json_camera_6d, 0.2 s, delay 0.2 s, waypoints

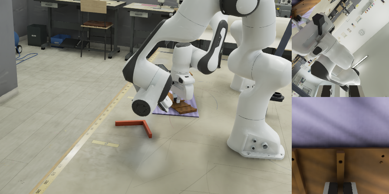R 152 12 1789, -8 92 38, -48 -37 79, 6. L 47 -58 1512, 23 -35 91, -61 -78 -14, 21. Camera 701, 7 -93 -37
{"right": {"position": [0.152, 0.012, 1.789], "rotation": [-0.872, 0.117, -0.476, -0.484, -0.367, 0.795], "gripper": 0.006}, "left": {"position": [0.047, -0.058, 1.512], "rotation": [-0.759, 0.522, 0.388, -0.610, -0.779, -0.144], "gripper": 0.021}}

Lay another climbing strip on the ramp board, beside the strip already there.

{"right": {"position": [0.153, 0.016, 1.790], "rotation": [-0.872, 0.122, -0.475, -0.484, -0.360, 0.798], "gripper": 0.000}, "left": {"position": [0.047, -0.058, 1.512], "rotation": [-0.759, 0.522, 0.388, -0.610, -0.779, -0.144], "gripper": 0.021}}
